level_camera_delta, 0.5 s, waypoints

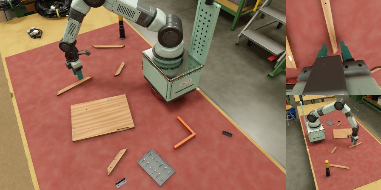R -392 863 907, 0 100 0, -64 0 77, 46. Camera 1690, -1 76 65, 100 1 0

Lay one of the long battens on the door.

R475539481500500500486
